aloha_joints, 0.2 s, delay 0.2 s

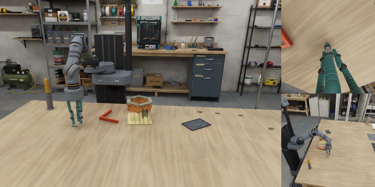R joints 29 -34 46 87 -13 54 -108, 624 -36 43, 1 2 -100, 99 14 1, 32. Torso joints 680. Base. Camera 1679 417 595, -94 -8 -33, -9 100 0
[0.505, -0.587, 0.802, 1.520, -0.229, 0.948, -1.893, 0.25, 0.680, 0.000, 0.000, 0.000]

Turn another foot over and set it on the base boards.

[0.497, -0.591, 0.811, 1.504, -0.257, 0.964, -2.011, 0.25, 0.680, 0.000, 0.000, 0.000]
